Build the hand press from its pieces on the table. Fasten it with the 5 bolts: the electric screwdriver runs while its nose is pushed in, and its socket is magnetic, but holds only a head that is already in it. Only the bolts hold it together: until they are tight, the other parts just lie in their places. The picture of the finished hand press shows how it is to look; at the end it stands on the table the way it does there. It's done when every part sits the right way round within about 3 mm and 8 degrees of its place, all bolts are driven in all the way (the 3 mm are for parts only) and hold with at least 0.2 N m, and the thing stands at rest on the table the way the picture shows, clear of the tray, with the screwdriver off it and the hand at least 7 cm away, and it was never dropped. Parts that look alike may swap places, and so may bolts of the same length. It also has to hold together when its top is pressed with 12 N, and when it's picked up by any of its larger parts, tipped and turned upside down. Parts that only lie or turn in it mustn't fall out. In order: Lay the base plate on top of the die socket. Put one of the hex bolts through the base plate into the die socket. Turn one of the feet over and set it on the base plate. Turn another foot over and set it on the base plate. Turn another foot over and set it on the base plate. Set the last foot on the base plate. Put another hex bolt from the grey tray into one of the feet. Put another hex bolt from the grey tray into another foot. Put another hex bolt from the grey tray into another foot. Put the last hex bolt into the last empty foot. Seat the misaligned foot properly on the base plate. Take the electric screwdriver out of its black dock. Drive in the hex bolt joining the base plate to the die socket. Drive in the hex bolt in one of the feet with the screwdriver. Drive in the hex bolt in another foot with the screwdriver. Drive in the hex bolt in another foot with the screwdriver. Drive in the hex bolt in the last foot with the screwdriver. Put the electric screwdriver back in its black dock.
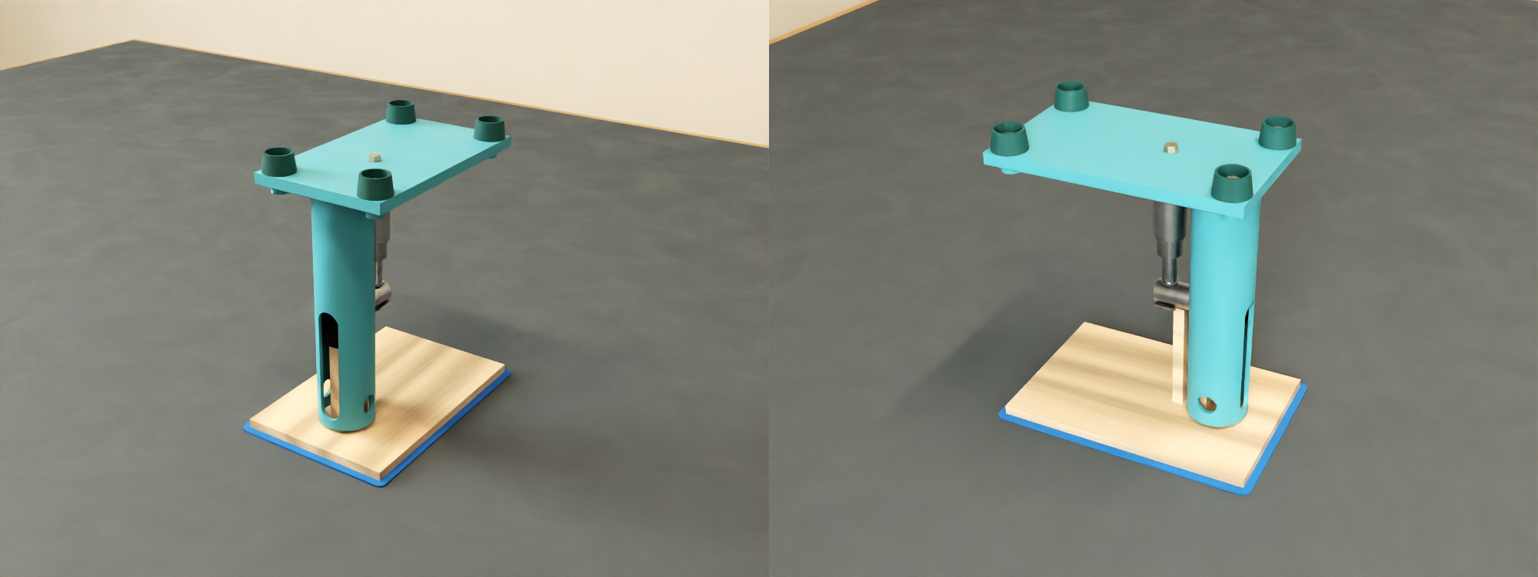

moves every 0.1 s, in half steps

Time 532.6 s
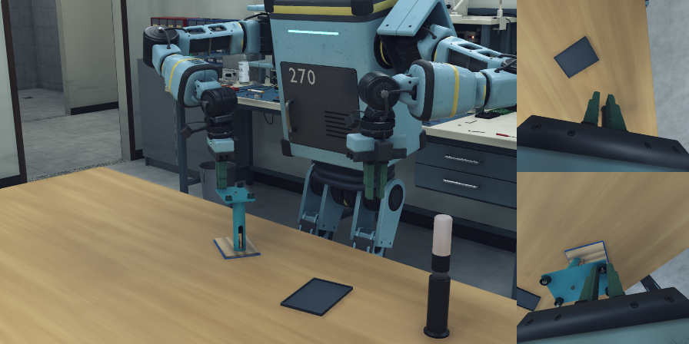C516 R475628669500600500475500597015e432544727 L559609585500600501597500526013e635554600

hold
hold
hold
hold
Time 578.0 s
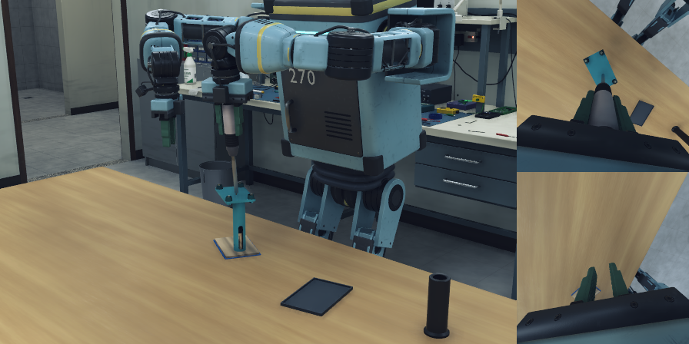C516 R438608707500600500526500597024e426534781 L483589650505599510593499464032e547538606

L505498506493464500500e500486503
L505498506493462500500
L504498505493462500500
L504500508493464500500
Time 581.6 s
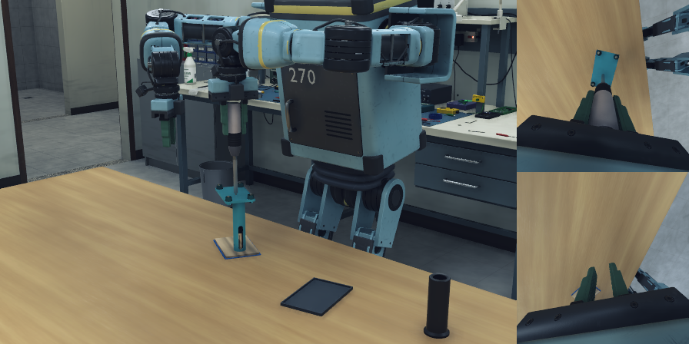C516 R438609707500600500526500597024e426534780 L485590654501600500596499526032e546535607

hold
L501508498
hold
hold
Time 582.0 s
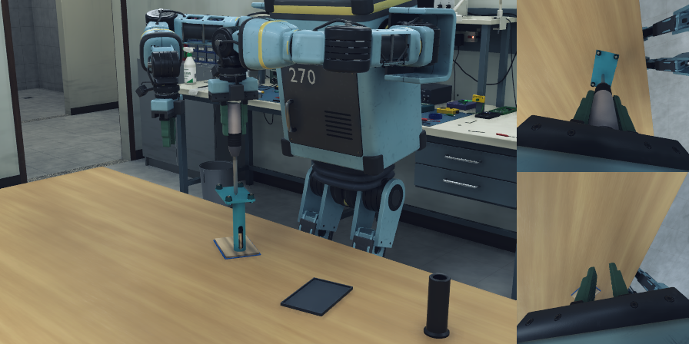C516 R438609707500600500526500597024e426534780 L485590654501600500596499526032e546535607

hold
hold
L501508498
hold
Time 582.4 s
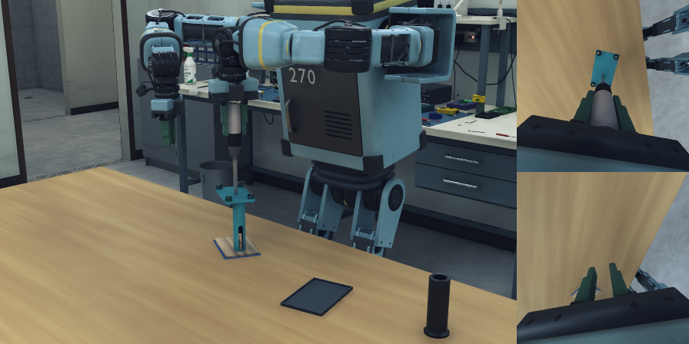C516 R438609707500600500526500597024e426534780 L485590654501600500596499526032e546535607

hold
hold
L501508498
hold
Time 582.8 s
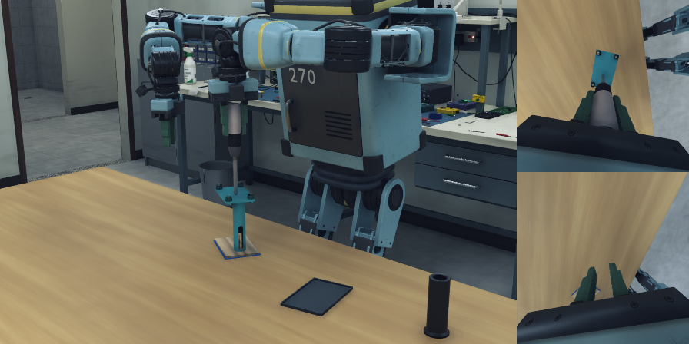C516 R438608707500600500526500597024e426534780 L485590654501600500596499526032e546536607

hold
hold
hold
L501508498
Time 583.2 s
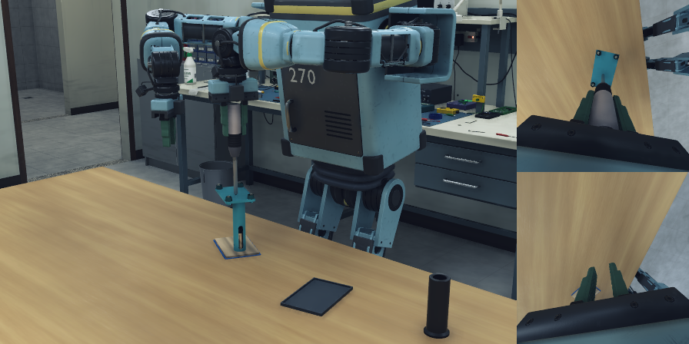C516 R438608707500600500526500597024e426534780 L485590654501600500596499526032e546536607

hold
hold
L501508498
hold
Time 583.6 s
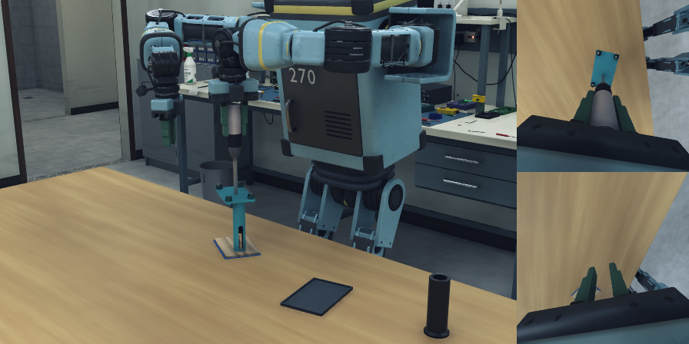C516 R438608707500600500526500597024e426534780 L485590654501600500596499526032e546536607

hold
L501508498
hold
hold
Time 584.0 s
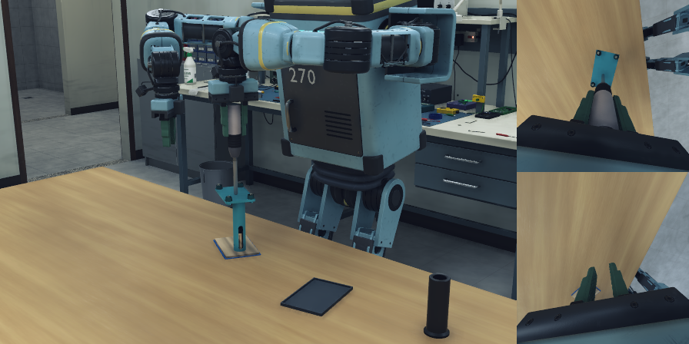C516 R438608707500600500526500597024e426534780 L485590654501600500596499526032e546536607

L501508498
hold
hold
L501508498
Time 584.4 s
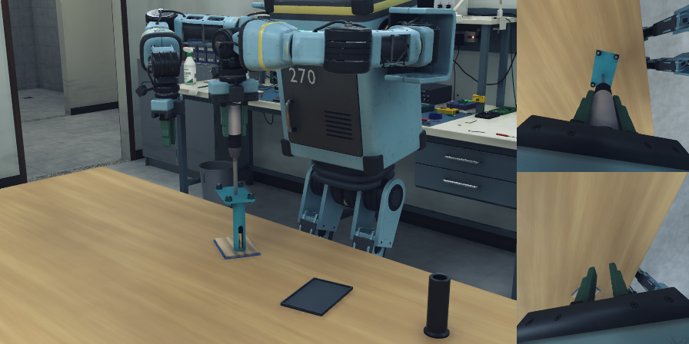C516 R438608707500600500526500597024e426534780 L485591654500600500596499526032e546536607

hold
hold
L501508498
hold
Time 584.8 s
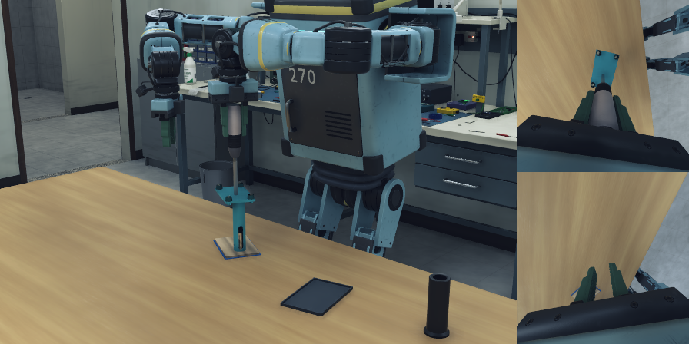C516 R438608707500600500526500597024e426534780 L485591654500600500596499526032e546536607

hold
L501510498
hold
L501508498
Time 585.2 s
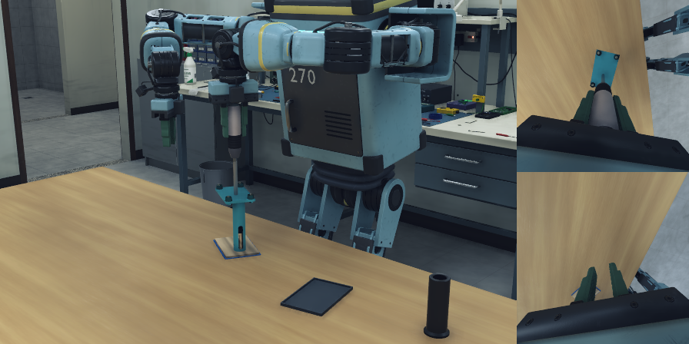C516 R438608707500600500526500597024e426534780 L485591654500600500596499526032e546536607

hold
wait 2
L501510498
hold
L501508498
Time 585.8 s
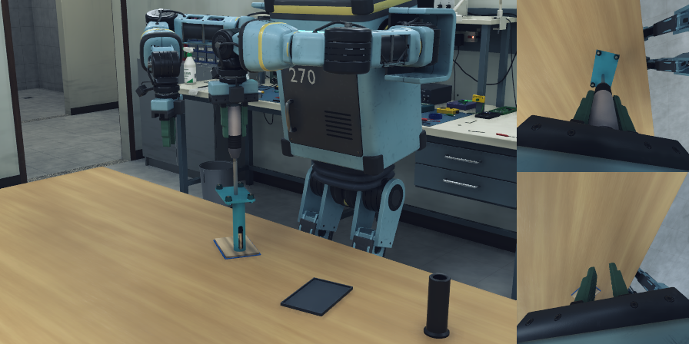C516 R438608707500600500526500597024e426534780 L485591654500600500596499526032e546536607

hold
hold
L501510498
hold
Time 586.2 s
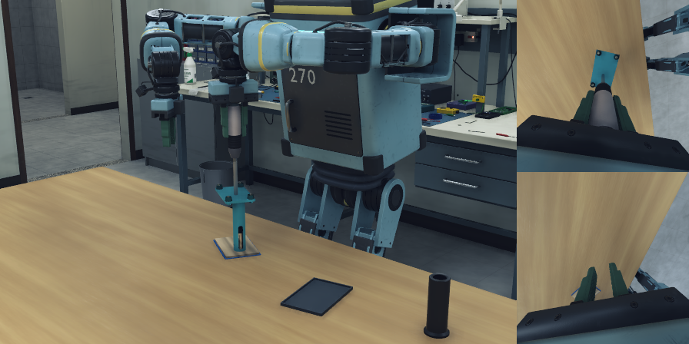C516 R438608707500600500526500597024e426534780 L485591654500600500596500526032e546536607

L501508498
hold
hold
hold
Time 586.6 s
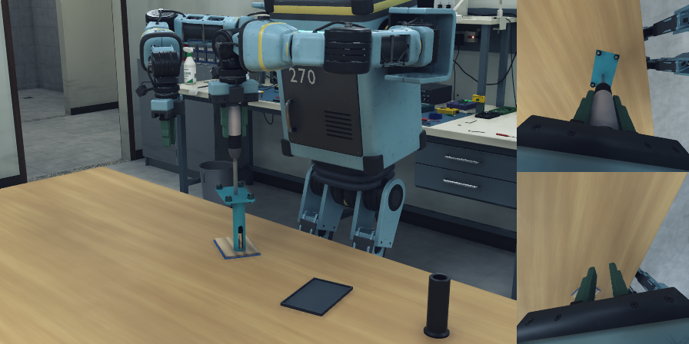C516 R438608707500600500526500597024e426534780 L485591654501600500596499526032e546536607

hold
hold
hold
hold
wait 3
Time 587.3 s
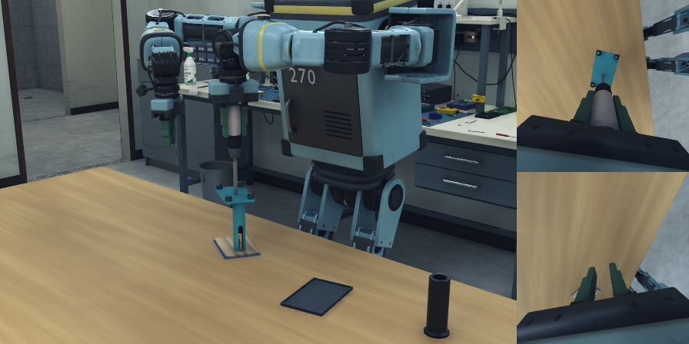C516 R438608707500600500526500597024e426534780 L485591654500600500596500526032e546536607

hold
hold
hold
hold
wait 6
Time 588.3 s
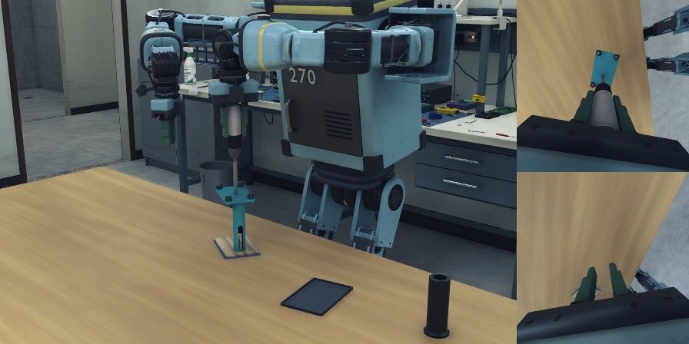C516 R438608707500600500526500597024e426534780 L485591654500600500596500526032e546536607

hold
hold
hold
hold
hold
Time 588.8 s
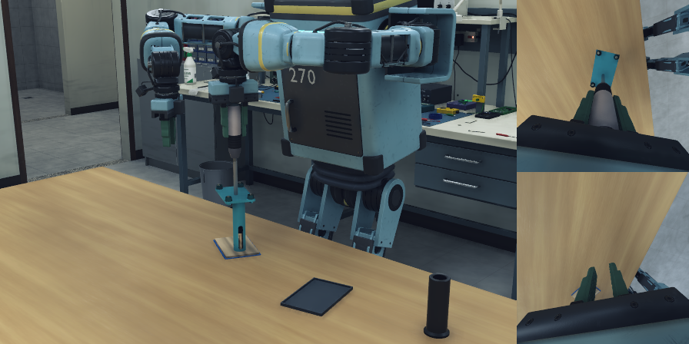C516 R438608707500600500526500597024e426534780 L485591654500600500596500526032e546536607

hold
hold
hold
hold
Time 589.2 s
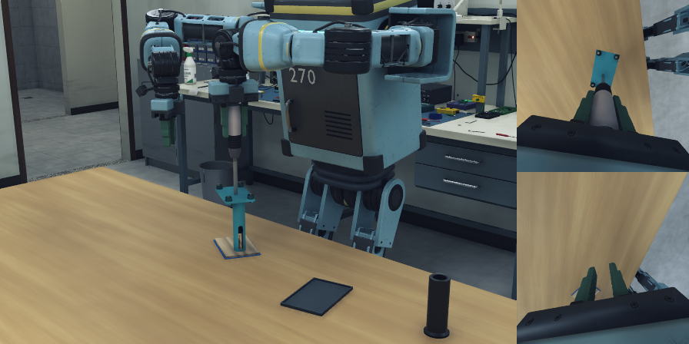C516 R438608707500600500526500597024e426534780 L485591654500600500596500526032e546536607

hold
hold
hold
hold
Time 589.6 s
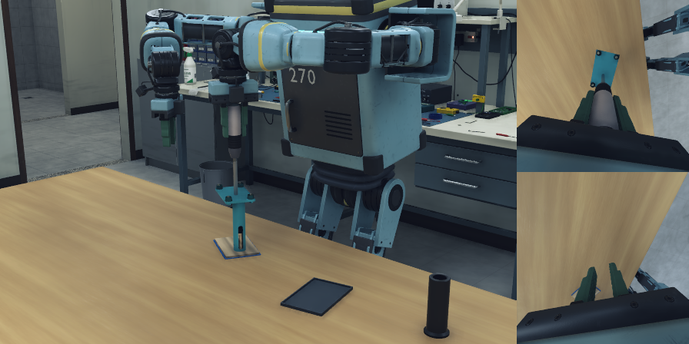C516 R438608707500600500526500597024e426534780 L485591654500600500596500526032e546536607

hold
hold
hold
hold
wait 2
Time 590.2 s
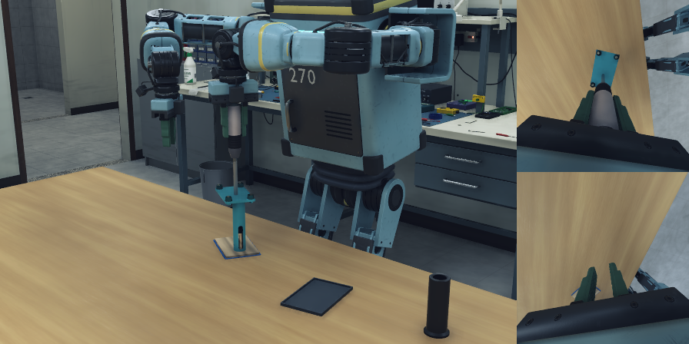C516 R438608707500600500526500597024e426534780 L485591654500600500596500526032e546536607

hold
hold
hold
hold
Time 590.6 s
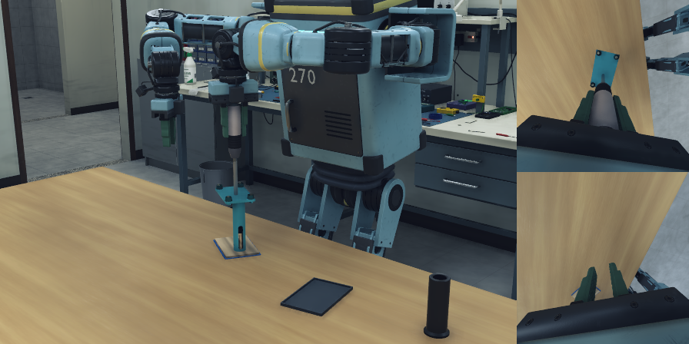C516 R438608707500600500526500597024e426534780 L485591654500600500596500526032e546536607

L501502498
L501492498
L501480498
L500468500
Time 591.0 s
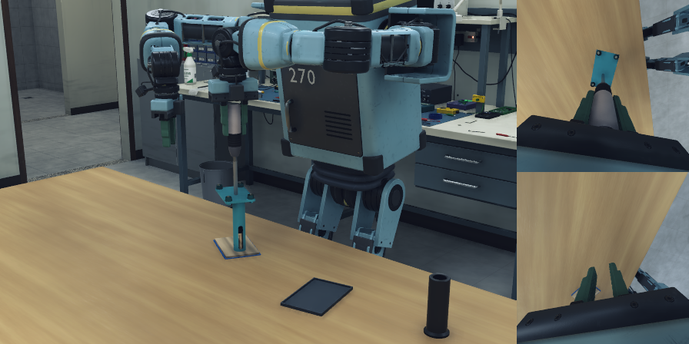C516 R438609707500600500526500597024e426534780 L485590654501600500596499526032e546535607

L494458508
L485466519
L470480532
L457494543
